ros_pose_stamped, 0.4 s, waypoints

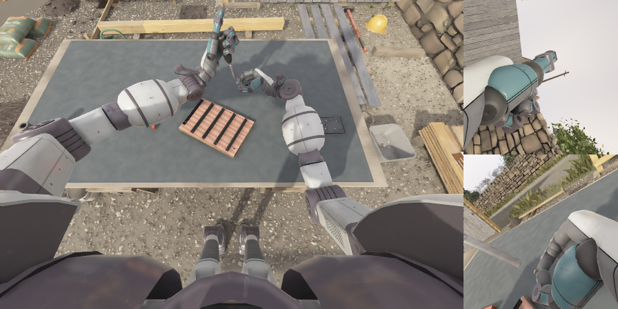R 723 -23 129, -6 94 -33, 100 4 -7, 0, tips 24 50 133, 28 65 135, 9 55 82. L 686 -33 366, -19 -86 47, -98 12 -19, 0, tips 87 -116 98, 31 -51 88, 7 -45 76. Base. Head 0 68. Camera 130 0 725, 38 0 -93, 0 -100 0
right_pose: {position: {x: 0.7228, y: -0.0229, z: 0.1287}, orientation: {x: -0.579, y: -0.573, z: -0.380, w: 0.439}}
right_gripper: {position: 0.0000}
right_thumb: {thumb_x: 0.0243, thumb_y: 0.0495, thumb_z: 0.1327}
right_index: {index_x: 0.0278, index_y: 0.0654, index_z: 0.1350}
right_middle: {middle_x: 0.0089, middle_y: 0.0545, middle_z: 0.0821}
left_pose: {position: {x: 0.6857, y: -0.0326, z: 0.3655}, orientation: {x: 0.277, y: -0.433, z: 0.603, w: 0.609}}
left_gripper: {position: 0.0000}
left_thumb: {thumb_x: 0.0874, thumb_y: -0.1159, thumb_z: 0.0979}
left_index: {index_x: 0.0314, index_y: -0.0507, index_z: 0.0876}
left_middle: {middle_x: 0.0070, middle_y: -0.0448, middle_z: 0.0761}
base: {forward: 0.0000, left: 0.0000, turn_left: 0.000}
head: {pan: 0.002, tilt: 1.185}

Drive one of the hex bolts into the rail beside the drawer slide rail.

right_pose: {position: {x: 0.7225, y: -0.0226, z: 0.1282}, orientation: {x: -0.579, y: -0.572, z: -0.381, w: 0.439}}
right_thumb: {thumb_x: 0.0252, thumb_y: 0.0522, thumb_z: 0.1315}
right_index: {index_x: 0.0278, index_y: 0.0633, index_z: 0.1340}
right_middle: {middle_x: 0.0088, middle_y: 0.0545, middle_z: 0.0823}
left_pose: {position: {x: 0.6871, y: -0.0385, z: 0.3509}, orientation: {x: 0.281, y: -0.428, z: 0.607, w: 0.607}}
left_thumb: {thumb_x: 0.0834, thumb_y: -0.1181, thumb_z: 0.0982}
left_index: {index_x: 0.0318, index_y: -0.0515, index_z: 0.0847}
left_middle: {middle_x: 0.0070, middle_y: -0.0458, middle_z: 0.0721}
base: {forward: 0.0000, left: 0.0002, turn_left: 0.000}
